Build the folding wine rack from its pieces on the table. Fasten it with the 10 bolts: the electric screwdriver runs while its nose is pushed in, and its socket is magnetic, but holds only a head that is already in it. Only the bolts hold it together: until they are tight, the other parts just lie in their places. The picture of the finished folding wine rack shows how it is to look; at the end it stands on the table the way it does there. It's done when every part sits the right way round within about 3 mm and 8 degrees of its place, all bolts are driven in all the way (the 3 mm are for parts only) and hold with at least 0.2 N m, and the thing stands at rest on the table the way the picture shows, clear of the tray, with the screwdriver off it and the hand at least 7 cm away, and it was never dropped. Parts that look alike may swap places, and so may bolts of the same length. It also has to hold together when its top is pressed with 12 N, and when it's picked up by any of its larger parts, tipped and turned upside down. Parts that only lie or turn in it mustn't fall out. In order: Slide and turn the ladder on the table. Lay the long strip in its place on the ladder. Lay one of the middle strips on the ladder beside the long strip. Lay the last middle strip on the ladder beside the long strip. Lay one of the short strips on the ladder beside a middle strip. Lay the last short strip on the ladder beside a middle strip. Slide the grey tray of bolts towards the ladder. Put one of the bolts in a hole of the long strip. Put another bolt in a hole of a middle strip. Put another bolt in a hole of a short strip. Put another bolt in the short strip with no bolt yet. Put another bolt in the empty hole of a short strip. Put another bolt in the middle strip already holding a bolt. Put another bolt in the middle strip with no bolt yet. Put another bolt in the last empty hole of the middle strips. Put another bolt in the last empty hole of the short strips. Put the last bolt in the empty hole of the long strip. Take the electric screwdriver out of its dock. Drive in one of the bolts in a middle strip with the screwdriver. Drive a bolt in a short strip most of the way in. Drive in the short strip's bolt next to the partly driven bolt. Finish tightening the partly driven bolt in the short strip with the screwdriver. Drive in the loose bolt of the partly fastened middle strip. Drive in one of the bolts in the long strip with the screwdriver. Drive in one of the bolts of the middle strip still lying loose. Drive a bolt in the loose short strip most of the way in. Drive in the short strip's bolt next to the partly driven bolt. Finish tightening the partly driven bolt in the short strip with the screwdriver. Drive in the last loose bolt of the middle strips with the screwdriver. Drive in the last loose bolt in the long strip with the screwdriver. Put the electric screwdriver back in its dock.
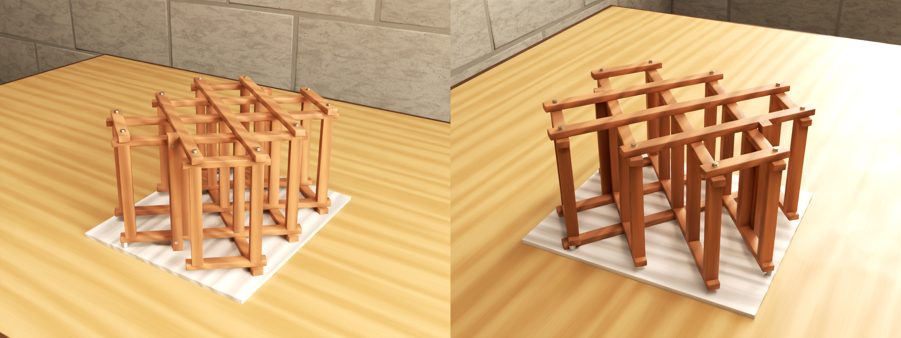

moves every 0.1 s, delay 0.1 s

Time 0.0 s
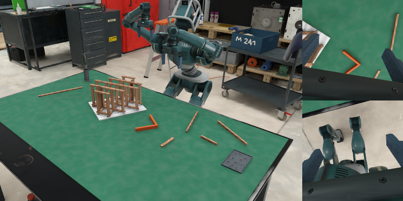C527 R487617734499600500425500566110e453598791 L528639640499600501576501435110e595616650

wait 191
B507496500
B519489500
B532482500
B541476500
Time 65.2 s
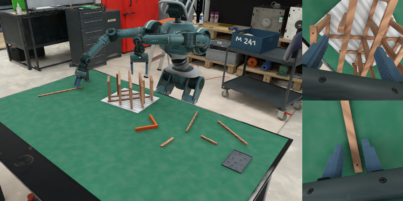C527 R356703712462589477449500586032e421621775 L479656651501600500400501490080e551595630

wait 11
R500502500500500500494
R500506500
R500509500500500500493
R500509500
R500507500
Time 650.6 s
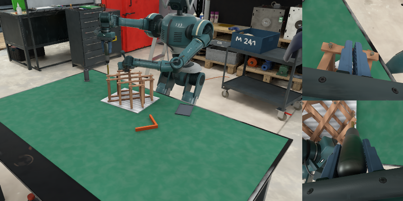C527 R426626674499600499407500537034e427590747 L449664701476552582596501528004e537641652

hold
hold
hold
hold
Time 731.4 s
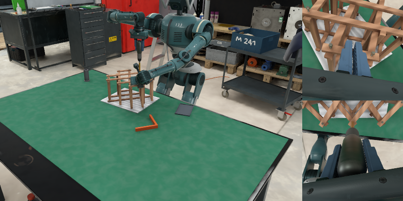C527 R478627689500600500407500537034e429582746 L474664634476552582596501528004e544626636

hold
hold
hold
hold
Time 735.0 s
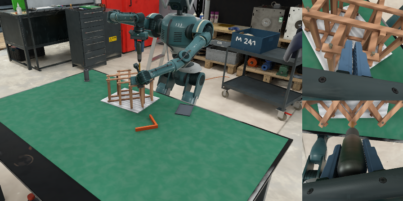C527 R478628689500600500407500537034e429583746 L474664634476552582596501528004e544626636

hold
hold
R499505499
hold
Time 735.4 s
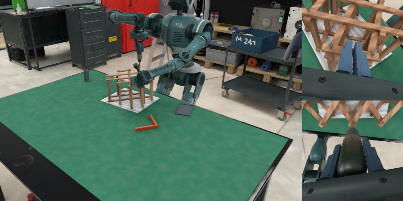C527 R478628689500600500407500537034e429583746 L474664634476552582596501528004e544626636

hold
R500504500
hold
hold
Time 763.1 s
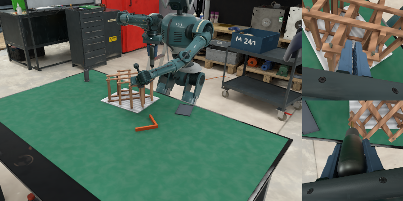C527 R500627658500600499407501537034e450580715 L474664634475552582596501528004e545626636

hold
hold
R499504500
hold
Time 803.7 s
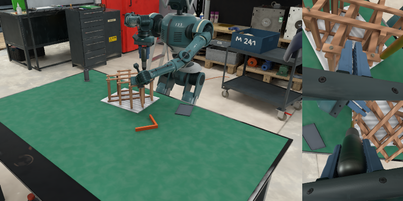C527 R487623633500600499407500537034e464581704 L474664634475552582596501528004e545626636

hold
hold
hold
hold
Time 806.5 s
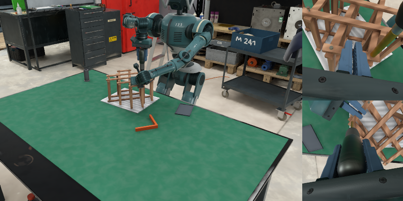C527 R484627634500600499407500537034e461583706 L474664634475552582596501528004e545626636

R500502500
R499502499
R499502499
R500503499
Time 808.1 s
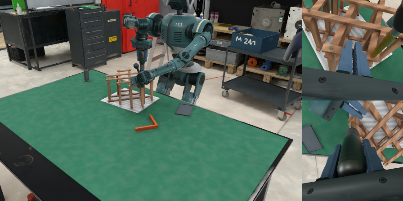C527 R484628634500600499407500537034e460583705 L474664634475552582596501528004e545626636

hold
R499504499
hold
hold
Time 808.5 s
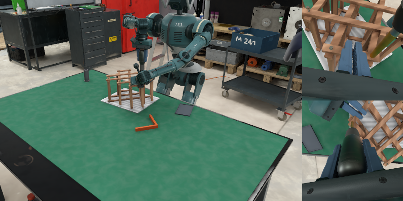C527 R484628634500600499407500537034e460584705 L474664634475552582596501528004e545626636

R500504499
hold
hold
R499504499
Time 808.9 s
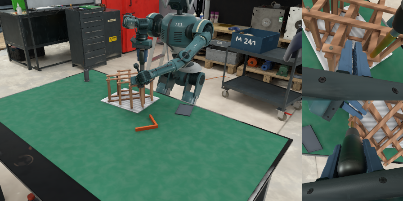C527 R484628634500600499407500537034e460584705 L474664634475552582596501528004e545626636

hold
hold
hold
R499504499
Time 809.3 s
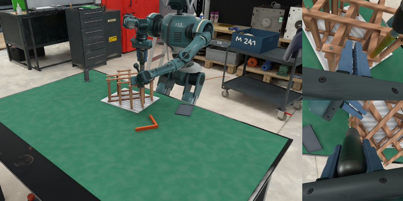C527 R484628634500600499407500537034e460584705 L474664634475552582596501528004e545626636

hold
R499504499
R499505499
hold
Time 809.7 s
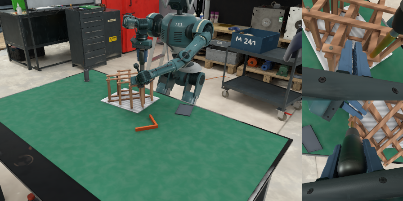C527 R484628634500600499407500536034e460584705 L474664634475552582596501528004e545626636

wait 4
R499505499
hold
R500505499
hold
hold
hold
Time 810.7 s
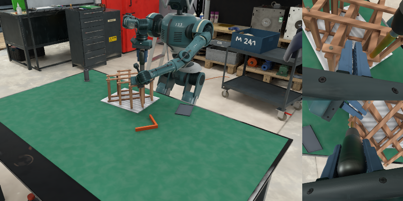C527 R484629634500600499407500537034e460584705 L474664634475552582596501528004e545626636

hold
hold
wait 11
R499504499
R499501499
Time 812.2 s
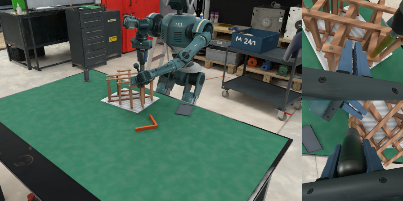C527 R484629634500600499407500537034e460584705 L474664634475552582596501528004e545626636

R499499499
R500497499
R500493499e502493501
R500486500
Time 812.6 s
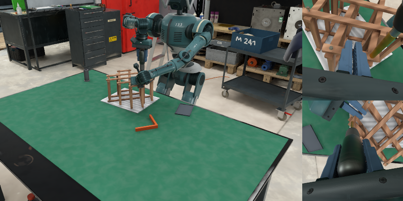C527 R484628634500600500407500537034e461583705 L474664634475552582596501528004e545626636

R498484502
R495492506
R488498511
R481500517
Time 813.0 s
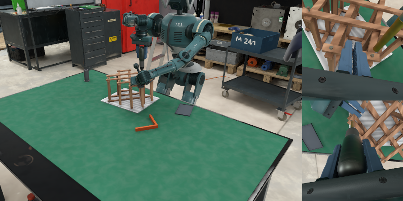C527 R483623636500600499407500537034e460580707 L474664634475552582596501528004e545626636

R475500517
R469500512
R465500505e488499512
R463500500
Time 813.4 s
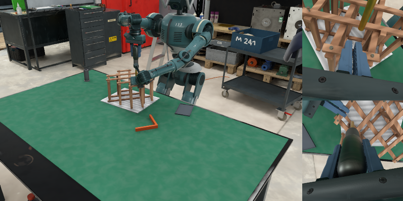C527 R471623642500600499407500537034e449581715 L474664634475552582596501528004e545626636

R463500498
R464501498
R468500497
R477499498
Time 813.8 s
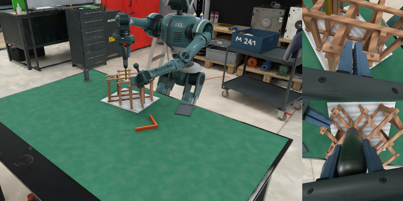C527 R455624642500600500407500537034e448582716 L474664634475552582596501528004e545626636

R487499499
hold
R499500499
hold
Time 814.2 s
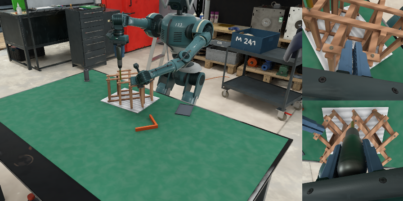C527 R450623641500600500407500537034e448582716 L474664634475552582596501528004e545626636

hold
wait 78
R498500500
R497500500
R496501501
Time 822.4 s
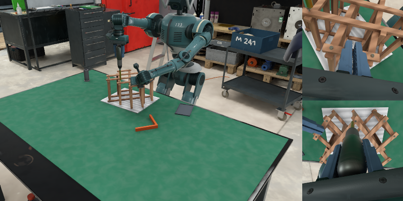C527 R449624641500600500407500537034e448582716 L474664634475552582596501528004e545626636

R496502502
R495502501
R496502501
R498503501
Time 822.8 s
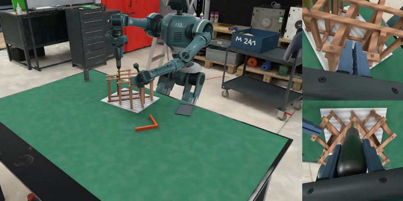C527 R448625642500600500407500537034e447583717 L474664634475552582596501528004e545626636

R499503500
R499502499
R500502499
R500502500
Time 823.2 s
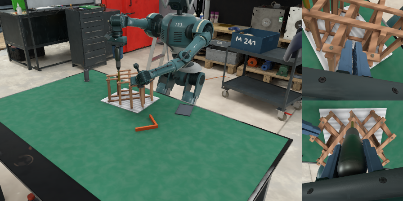C527 R447626642500600500407500537034e446584717 L474664634475552582596501528004e545626636

R500503500
hold
R500504499
R499505499
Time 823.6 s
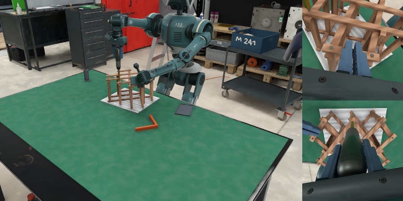C527 R447626643500600499407500537034e446584717 L474664634475552582596501528004e545626636

R499505499
R499505499
hold
R500504499
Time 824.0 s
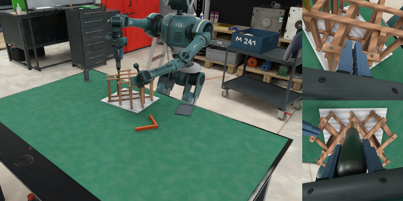C527 R447627642500600500407500537034e446584717 L474664634475552582596501528004e545626636

hold
R499504499
R499504499
hold
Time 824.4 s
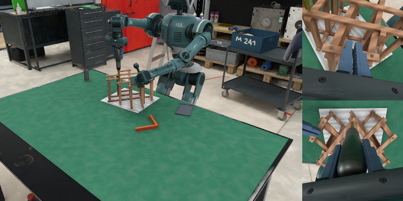C527 R447627642500600500407500537034e446584717 L474664634475552582596501528004e545626636

hold
hold
hold
hold
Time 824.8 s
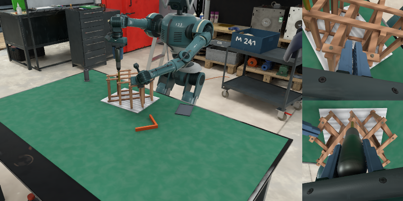C527 R447627642500600500407500537034e446584717 L474664634475552582596501528004e545626636

R500504499
hold
hold
R499504499
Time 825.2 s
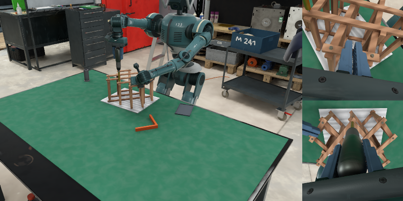C527 R448627642500600500407500537034e446584717 L474664634475552582596501528004e545626636

hold
hold
R499504499
hold
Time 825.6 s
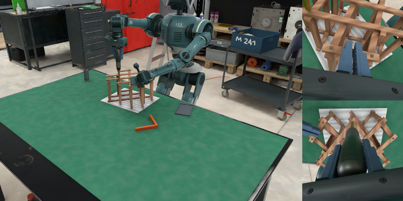C527 R447627642500600500407500537034e446585717 L474664634475552582596501528004e545626636

R500505499
hold
hold
R499504499
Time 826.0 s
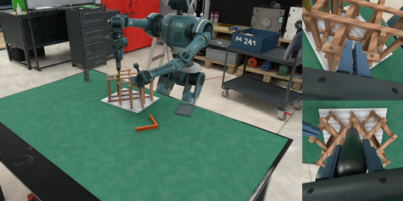C527 R448627642499600500407500537034e446585717 L474664634475552582596501528004e545626636

hold
hold
hold
R499505499
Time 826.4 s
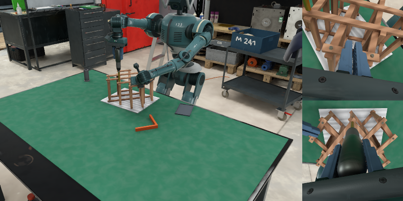C527 R447627642500600500407500537034e446585717 L474664634475552582596501528004e545626636

hold
hold
hold
hold
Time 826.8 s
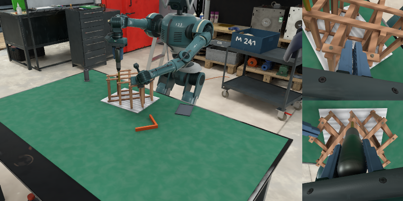C527 R447628642500600500407500537034e446585717 L474664634475552582596501528004e545626636

hold
R499505499
hold
hold
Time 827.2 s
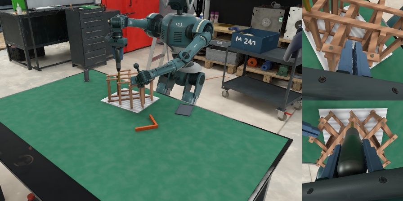C527 R447628642500600500407500537034e446585717 L474664634475552582596501528004e545626636

hold
hold
hold
hold
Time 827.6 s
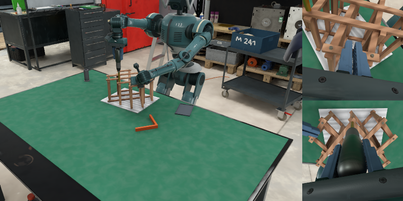C527 R447628642500600500407500537034e446585717 L474664634475552582596501528004e545626636

R500505499
hold
hold
R499505499
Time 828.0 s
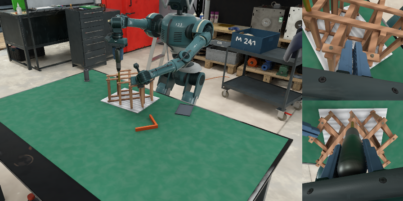C527 R448628642499600500407500537034e446585717 L474664634475552582596501528004e545626636

hold
hold
hold
hold
